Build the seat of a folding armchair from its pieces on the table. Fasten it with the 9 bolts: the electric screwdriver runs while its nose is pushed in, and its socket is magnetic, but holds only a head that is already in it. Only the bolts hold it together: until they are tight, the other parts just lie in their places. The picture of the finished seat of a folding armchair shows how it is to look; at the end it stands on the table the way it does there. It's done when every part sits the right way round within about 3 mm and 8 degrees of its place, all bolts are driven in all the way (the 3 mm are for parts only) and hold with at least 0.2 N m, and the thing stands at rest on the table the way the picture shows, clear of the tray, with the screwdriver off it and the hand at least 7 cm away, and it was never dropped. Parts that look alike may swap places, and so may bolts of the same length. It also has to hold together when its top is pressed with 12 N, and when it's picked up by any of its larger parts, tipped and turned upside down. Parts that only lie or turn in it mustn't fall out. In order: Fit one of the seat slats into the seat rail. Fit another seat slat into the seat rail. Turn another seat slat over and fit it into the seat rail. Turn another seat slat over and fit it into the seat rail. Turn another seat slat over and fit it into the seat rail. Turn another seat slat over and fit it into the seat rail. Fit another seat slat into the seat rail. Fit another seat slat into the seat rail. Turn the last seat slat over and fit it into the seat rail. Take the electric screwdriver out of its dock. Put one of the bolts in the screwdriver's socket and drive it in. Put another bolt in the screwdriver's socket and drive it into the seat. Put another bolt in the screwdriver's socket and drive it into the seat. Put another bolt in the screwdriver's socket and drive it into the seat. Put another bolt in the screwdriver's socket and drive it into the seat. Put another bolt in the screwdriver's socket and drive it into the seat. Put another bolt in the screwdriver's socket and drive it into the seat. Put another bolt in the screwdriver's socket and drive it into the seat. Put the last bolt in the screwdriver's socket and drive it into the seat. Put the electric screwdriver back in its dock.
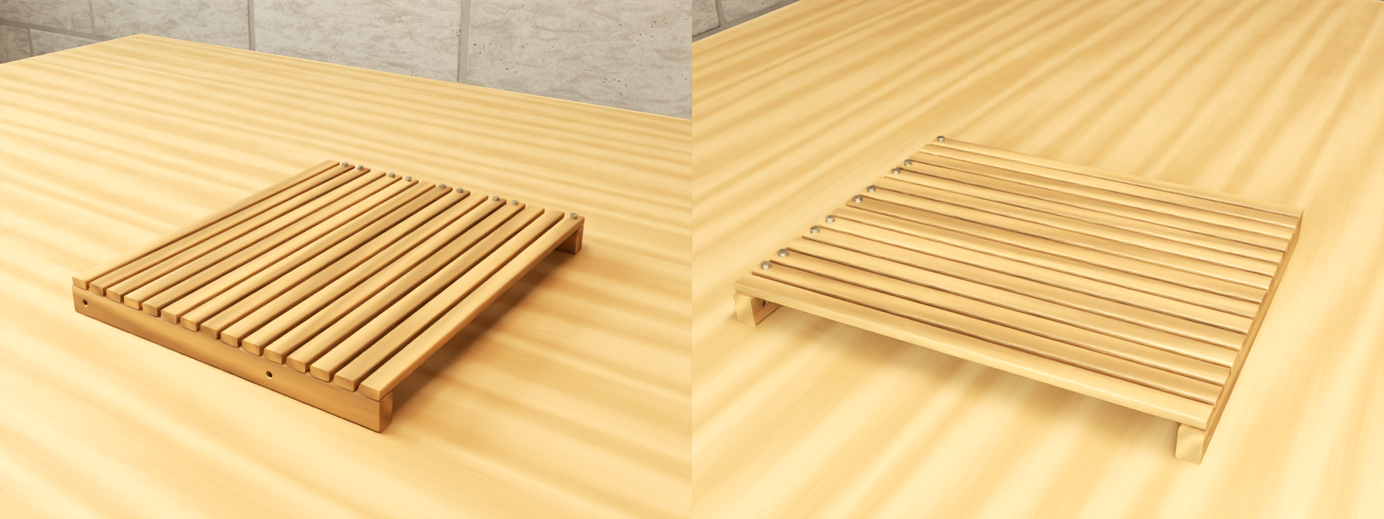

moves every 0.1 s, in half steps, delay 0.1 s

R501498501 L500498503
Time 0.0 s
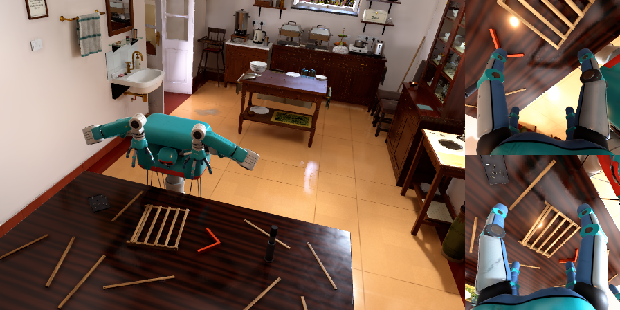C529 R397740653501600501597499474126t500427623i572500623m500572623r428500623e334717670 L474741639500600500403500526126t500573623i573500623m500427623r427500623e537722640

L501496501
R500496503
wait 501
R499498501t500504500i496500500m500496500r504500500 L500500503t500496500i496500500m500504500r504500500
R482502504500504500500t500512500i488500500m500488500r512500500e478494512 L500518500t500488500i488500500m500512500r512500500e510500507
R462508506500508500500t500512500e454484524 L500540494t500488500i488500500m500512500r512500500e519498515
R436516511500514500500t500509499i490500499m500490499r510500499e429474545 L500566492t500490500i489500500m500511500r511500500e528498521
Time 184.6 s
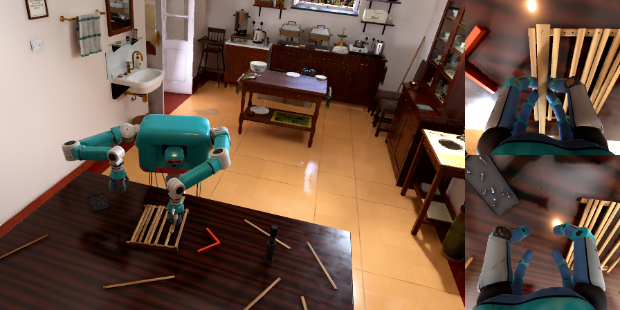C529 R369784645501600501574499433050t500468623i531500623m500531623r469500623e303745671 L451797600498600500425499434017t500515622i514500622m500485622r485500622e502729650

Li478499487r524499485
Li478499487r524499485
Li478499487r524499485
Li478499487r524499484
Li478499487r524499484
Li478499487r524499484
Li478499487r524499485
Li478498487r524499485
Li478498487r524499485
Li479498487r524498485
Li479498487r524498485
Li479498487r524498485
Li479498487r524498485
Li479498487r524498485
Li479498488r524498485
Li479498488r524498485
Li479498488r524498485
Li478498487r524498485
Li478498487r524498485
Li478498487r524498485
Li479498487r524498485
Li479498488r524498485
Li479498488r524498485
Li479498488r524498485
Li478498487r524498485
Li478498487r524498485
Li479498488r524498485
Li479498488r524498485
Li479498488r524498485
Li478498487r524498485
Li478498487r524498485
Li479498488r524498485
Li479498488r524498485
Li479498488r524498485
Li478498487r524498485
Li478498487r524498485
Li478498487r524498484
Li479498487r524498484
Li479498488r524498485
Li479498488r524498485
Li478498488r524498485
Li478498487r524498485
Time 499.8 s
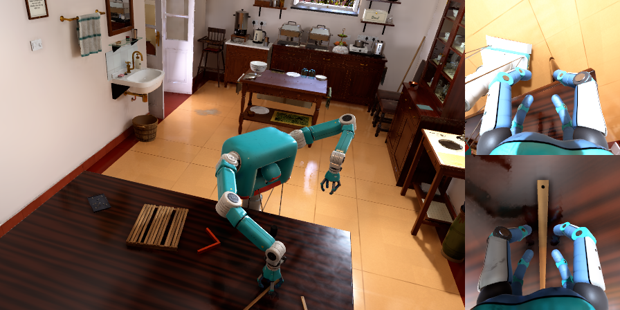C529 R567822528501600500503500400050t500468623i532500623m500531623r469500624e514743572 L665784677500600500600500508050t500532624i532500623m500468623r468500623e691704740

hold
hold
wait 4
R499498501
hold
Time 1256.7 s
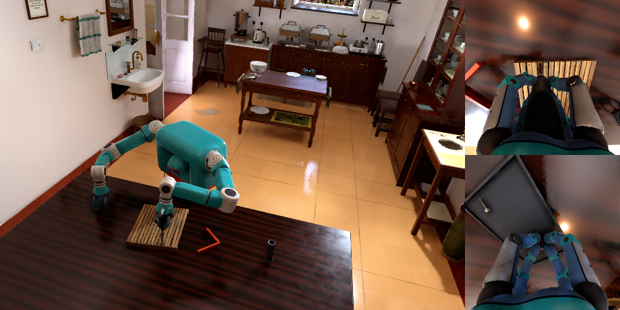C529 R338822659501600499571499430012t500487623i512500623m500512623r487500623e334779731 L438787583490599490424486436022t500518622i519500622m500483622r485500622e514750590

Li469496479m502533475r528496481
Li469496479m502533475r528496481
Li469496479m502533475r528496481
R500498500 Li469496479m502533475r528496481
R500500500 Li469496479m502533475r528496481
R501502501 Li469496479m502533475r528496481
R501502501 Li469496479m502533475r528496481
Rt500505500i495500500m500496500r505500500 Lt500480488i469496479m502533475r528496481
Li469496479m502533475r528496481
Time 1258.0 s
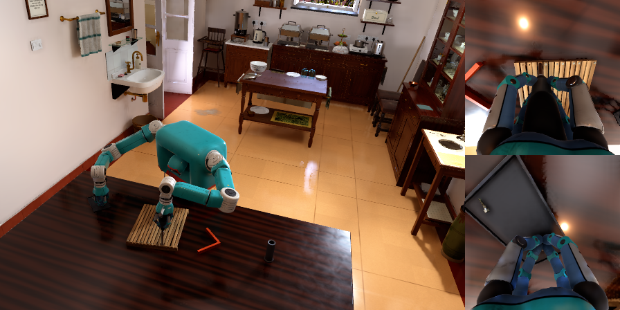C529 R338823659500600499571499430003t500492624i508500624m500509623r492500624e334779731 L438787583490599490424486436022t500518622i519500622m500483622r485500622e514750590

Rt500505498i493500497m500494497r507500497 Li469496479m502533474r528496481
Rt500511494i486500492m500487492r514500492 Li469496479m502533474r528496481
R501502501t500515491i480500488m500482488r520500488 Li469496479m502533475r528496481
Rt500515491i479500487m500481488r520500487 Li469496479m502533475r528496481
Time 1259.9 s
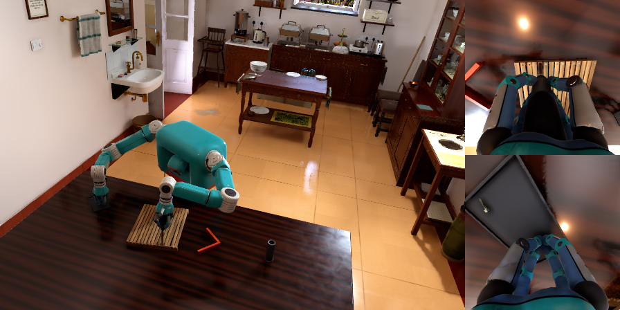C529 R338822659501600499571499430000t500494624i506500624m500506623r495500624e334779731 L438787583490599490424486436022t500518622i519500622m500483622r485500622e514750590

Li469495479m502533475r528495481
Li469495479m502533475r528495481
Li469495479m502533475r528495481
Li469495479m502533475r528495481
Li469495479m502533475r528495481
Li469495479m502533475r528495481
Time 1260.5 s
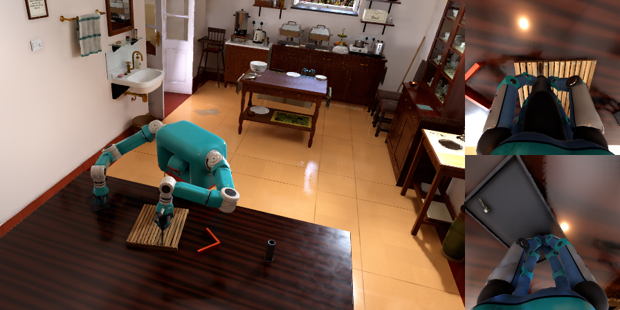C529 R338822659501600499571499430000t500494624i506500624m500506623r495500624e335780731 L438787583490599490424486436022t500518622i519500622m500483622r485500622e514750590

Li469495479m502533475r528495481
Li469495479m502533475r528495481
Li469495479m502533475r528495481
Li469495479m502533474r528495481
Li469495479m502533474r528495481
Li469495479m502533475r528495481
Li469495479m502533475r528495481
Li469495479m502533475r528495481
Li469495479m502533474r528495481
Li469495479m502533474r528495481
Li469495479m502533475r528495481
Li469495479m502533475r528495481
Li469495479m502533475r528495481
Li469495479m502533474r528495481
Li469495479m502533474r528495481
Li469495479m502533475r528495481
Li469495479m502533475r528495481
Li469495479m502533474r528495481
Li469495479m502533474r528495481
Li469495479m502533475r528495481
Li469495479m502533475r528495481
Li469495479m502533474r528495481
Li469495479m502533474r528495481
Li469495479m502533475r528495481
Li469495479m502533475r528495481
Li469495479m502533474r528495481
Li469495479m502533474r528495481
Li469495479m502533475r528495481
Li469495479m502533475r528495481
Li469495479m502533474r528495481
Li469495479m502533474r528495481
Li469495479m502533475r528495481
Li469495479m502533475r528495481
Li469495479m502533474r528495481
Li469495479m502533474r528495481
Li469495479m502533475r528495481
Li469495479m502533475r528495481
Li469495479m502533475r528495481
Li469495479m502533474r528495481
Li468495479m502533474r528495481
Li468495479m502533475r528495481
Li469495479m502533475r528495481
Li469495479m502533475r528495481
Li468495479m502533474r528495481
Li468495479m502533474r528495481
R501498501 L507502496500500503500i468495479m502533475r528495481
R501486501 L517502495500500511500i468495479m502533475r528495481
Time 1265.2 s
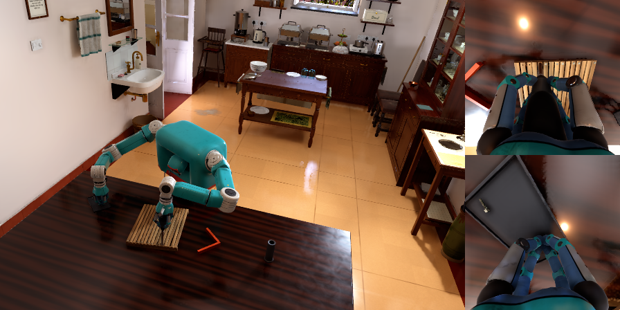C529 R338822659501600499571499430000t500494624i506500624m500506623r495500624e335780731 L438787583490599490424486436022t500518622i519500622m500483622r485500622e514750590

R500478500501496499500 L529504492504500521500i468495479m502533475r528495481
R499474501500492497500 L537506490506498527500i468495479m502533475r528495481
R494478503496480493500 L540510490508498531500i468495479m502533475r528495481
R488482508492462486500 L541510488506500533500i469495479m502533474r528495481
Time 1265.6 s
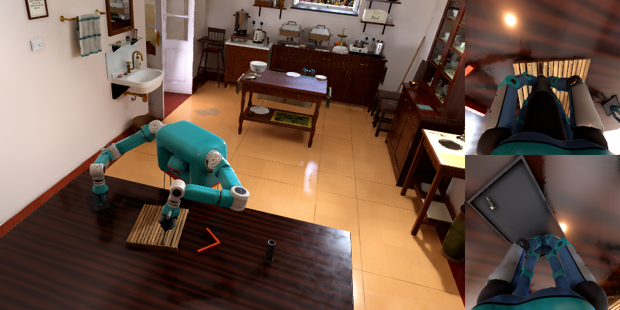C529 R338819659502600500573498432000t500494624i506500624m500506623r495500624e334778731 L443787582476597494427478435022t500518622i519500622m500483622r485500622e526749593

R483484511491448481500 L540512490506500533500i468495479m502533474r527495481
R478482512488440478500 L534514490505500528500i468495479m502533475r528495481
R477482511485438478500 L524510491504500521500t501480489i468495479m502533475r527495481
R478482512481436480500 L513500496i468495479m502533475r528495481
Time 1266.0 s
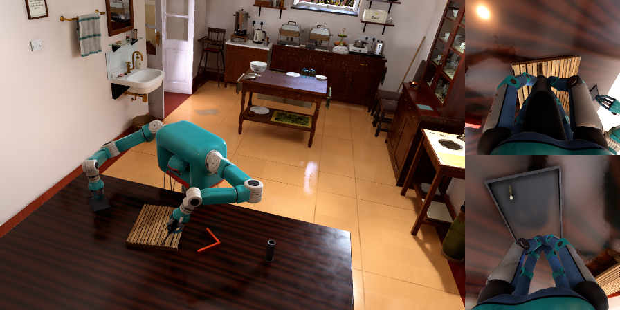C529 R334815662518598495593481468000t500494624i506500624m500506623r495500624e332776735 L451790580452588499434464434022t500518622i519500622m500483622r485500622e544743602

R478482512478436480500 L503488497i468495479m502533475r527495482
R480482511474438481500 L499472499i468495479m502533474r527495482
R480482511472440482500 L494460505496504501500i468495478m502533474r527495481
R481482512471444484500 L481464521491514503500i468495479m502534473r527495482
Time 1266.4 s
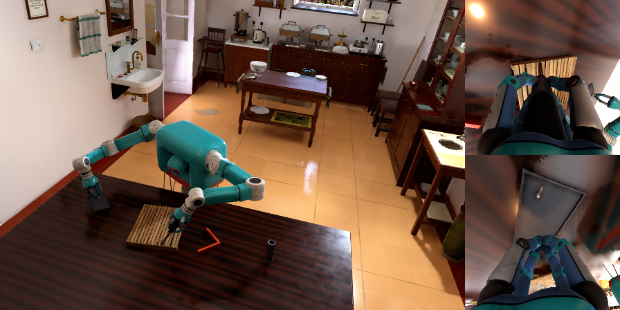C529 R331813663533594491594468511000t500494624i506500624m500506623r495500624e330775738 L451788579450587500435463434022t500518622i520500622m500483622r485500622e546741604

R483484511472452485500 L462474539487526504500i468495479m502534473r527495482
R486490508479464490500 L442484555481538507500i468495478m502534473r527495481
R491492505486476494500 L430486566477546508500i468495478m502534473r527495481
L424486571474550508500i468495478m502534473r527495481
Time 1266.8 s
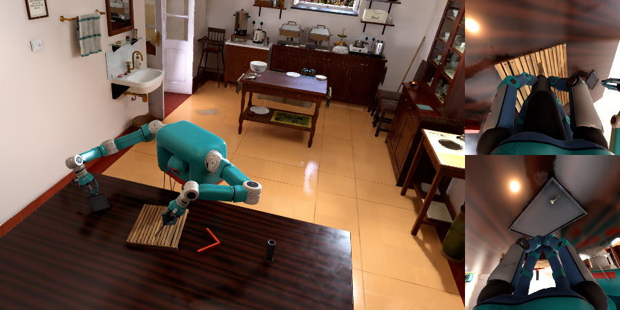C529 R327810665547587488579464549000t500494624i506500624m500506623r495500624e330774738 L443783587448585501426455450022t500518622i520500622m500483622r485500622e542744601

L424486571474550508500i468495478m502534473r527495481
R501496501500500500500 L426488570476548509500i468495478m502534473r527495481
L424490569474548511500i468495478m502534473r527495481
L424490569473548512500i468495479m502534474r527495482
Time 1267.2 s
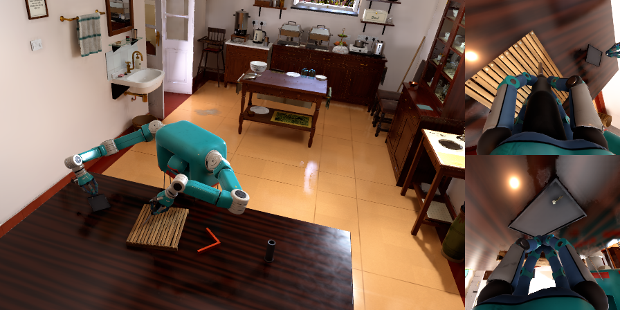C529 R326810666549586487577465554000t500494624i506500624m500506623r495500624e330774738 L424781603443582506418444495022t500518622i520500622m500483622r485500622e526754593

L423490570473548512500i468495479m502534474r527495482
R501498501 L424490571473548512500i468495478m502534473r527495481
L424490571473546512500i468495478m502534473r527495481
L424490571473546515500i468495478m502534473r527495482
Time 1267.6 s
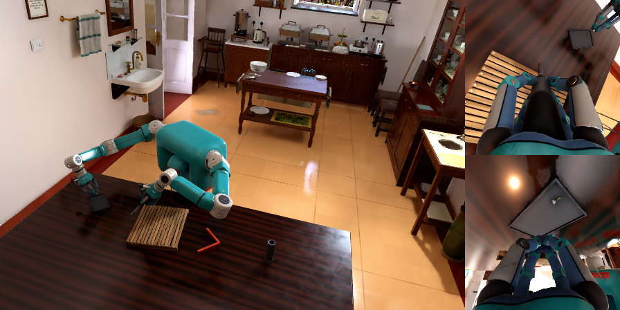C529 R326809666549586487577465554000t500494624i506500624m500506623r495500624e330774738 L407779618440579511428440536022t500518622i520500622m500483622r485500622e506759590

L423488570473546515500i468495478m502534473r527495482
L424488569471544513500i468495478m503534473r527494482
L423488570470544515500i468495478m503534474r527494482
L423490570470544518500i468495478m503534473r527494482
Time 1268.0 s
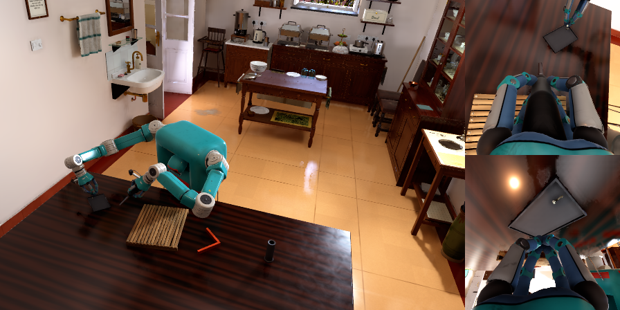C529 R326810666549586487577465554000t500494624i506500624m500506623r495500624e330774738 L390778633437576516452446569022t500518622i520500622m500483622r485500622e486761591

L424490571470544518500i468495478m503534473r527494482
L429490573470544518500i468495478m503534473r526494482
L430490569471542516500i468495478m503534474r526494482
L432494559473536515500i468495478m503534474r526494482
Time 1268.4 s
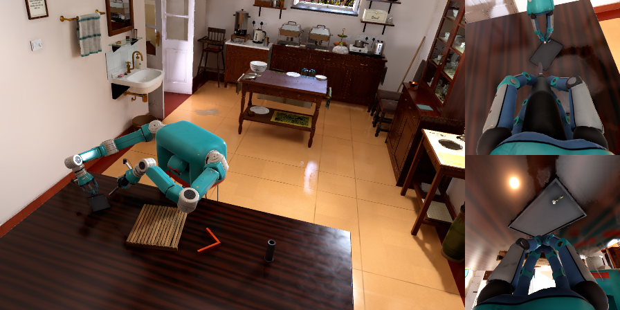C529 R326810666549586487577465554000t500494624i506500624m500506623r495500624e330774738 L373777649433572521485460591022t500518622i520500622m500483622r485500622e467759597

L439504546480526514500i468495478m503534473r526494482
L457514527490514507500i468495478m503533474r526494482
L476516509497504503500t501480488i468495478m503533474r526494482
L491506503t501480488i468495478m503534474r526494482
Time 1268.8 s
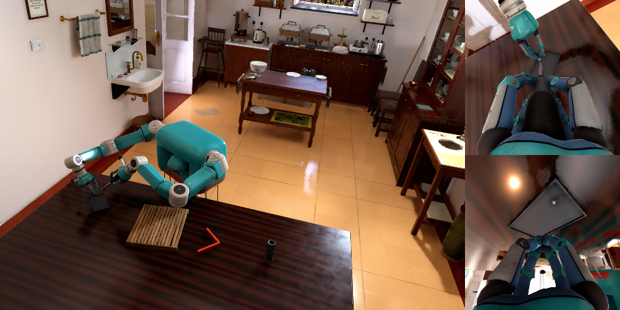C529 R326810666549586487577465554000t500494624i506500624m500506623r495500624e330774738 L361779657432570523503472596022t500518622i520500622m500483622r485500622e455758604

Li468495478m503534474r526494483
Li468495478m503533474r526494482
Li468495478m503533474r526494482
Li468495478m503533474r526494483
Li468495478m503534474r526494483
Li468495478m503534474r526494483
Li467495478m503533474r526494483
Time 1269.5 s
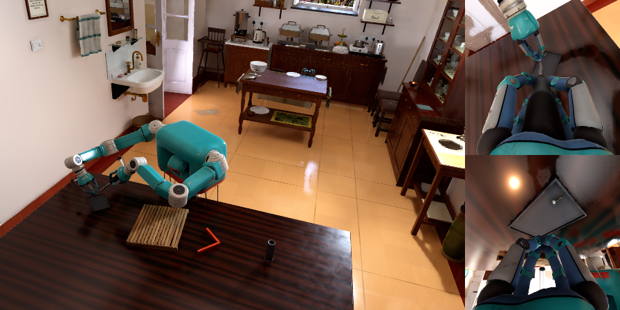C529 R326810666549586487577465554000t500494624i506500624m500506623r495500624e330774738 L360780657432569523503472596022t500518622i520500622m500483622r485500622e454759605

Li467495478m503533475r526494483
Lt501480489i467495478m503533474r526494483
Lt501480489i467495478m503534474r526494483
Li467495478m503534474r526494483
Lt501480488i468495477m503533474r526494482
Li468495478m503533475r526494483
Li467495478m503533474r526494483
Lt501480489i467495478m503534474r526494483
Lt501480489i467495478m503534474r526494483
Li467495478m503533475r526494483
Li467495478m503533475r526494483
Li467495478m503534474r526494483
Li467495478m503534474r526494483
Li467495478m503533474r526494483
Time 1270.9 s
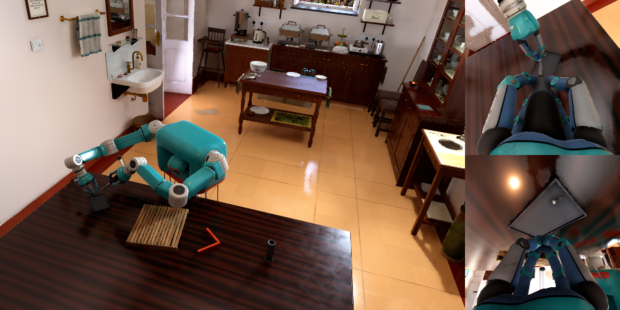C529 R326810666549586487577465554000t500494624i506500624m500506623r495500624e330774738 L360780657432570523503471596022t500518622i520500622m500483622r485500622e454759605

Li467495478m503533475r526494483
Li467495478m503533474r526494483
Li467495478m503534474r526494483
Li467495478m503534474r526494483
Lt501480488i467495477m503533474r526494483
Lt501480488i467495477m503533474r526494483
Lt501480488i468495478m503533474r526494483
L501498501501498499500t501480488i468495478m503533474r526494483
L503500500509490497500t501480488i467495477m503533474r526494483
L503502500514484498500t501480488i467495477m503533474r526494483
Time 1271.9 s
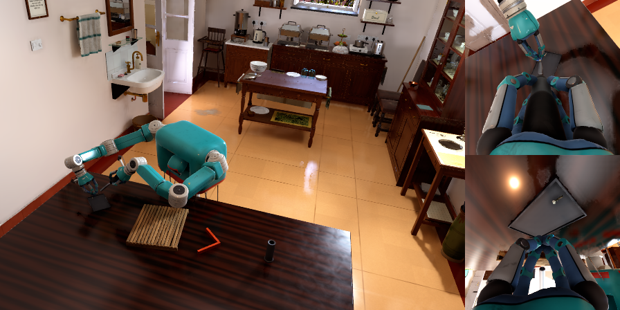C529 R326810666549586487577465554000t500494624i506500624m500506623r495500624e330774738 L360780657432570523502471596022t500518622i520500622m500483622r485500622e454759605

L503500497517482498500i467495477m503533474r526494483
L501500499514484498500i468495478m503533474r526494483
L503498500509490497500i468495478m503533474r526494483
Li467495477m503533474r526494483
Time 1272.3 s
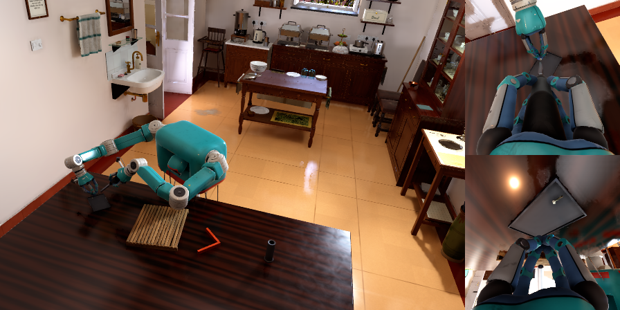C529 R326810666549586487577465554000t500494624i506500624m500506623r495500624e330774738 L360781656431569522490461591022t500518622i520500622m500483622r485500622e455762605

Li467495477m503533474r525494483
Li467495477m503533474r525494483
Lt501480489i468495478m503533475r525494484
L501496501t501480489i468495478m503533475r525494484
Lt501480488i467495477m503533474r525494483
Lt501480488i467495477m503533474r525494483
L501496501t501480488i467495477m503533474r525494483
Lt501480489i467495478m503533475r525494484
Lt501480489i468495478m503533475r525494484
Lt501480488i467495477m503533474r525494483
Lt501480488i467495477m503533474r525494483
Lt501480488i467495477m503533474r525494483
Lt501480489i467495478m504533475r525494484
Lt501481489i467495478m504533475r525494484
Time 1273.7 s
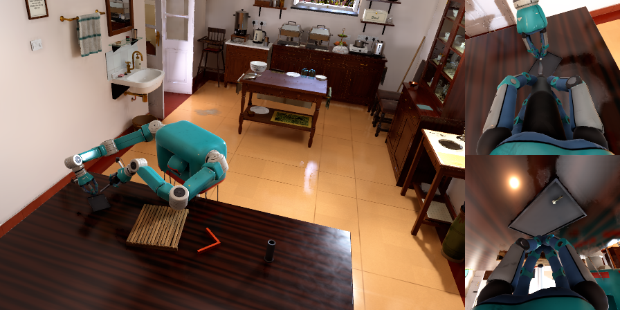C529 R326810666549586487577465554000t500494624i506500624m500506623r495500624e330774738 L360781656431569522489459591022t500518622i520500622m500483622r485500622e454762605

Lt501481488i467495477m504533474r525494483
Lt501480488i467495477m504533474r525494483
Lt501480489i467495478m504533475r525494484
Lt501481489i468494478m504533475r525494484
Lt501481489i467495478m504533475r525494484
Lt501481489i467495477m504533474r525494484
Lt501481489i467495477m504533474r525494484
Lt501481489i467495478m504533475r525494484
Lt501481489i468494478m504533475r525494484
Lt501481489i467494478m504533475r525494484
Lt501481489i467495477m504533474r525494484
Lt501481489i467495477m504533474r525494484
Lt501481489i467494478m504533475r525494484
L500498503t501481489i467494478m504533475r525494484
L490504507499502501500t501481489i467494477m504533474r525494484
L480512511t501481489i467494477m504533474r525494484
L476514512499502501500t501481489i467494477m504533474r525494484
L477512513496504501500t501481489i467494478m504533475r525494484
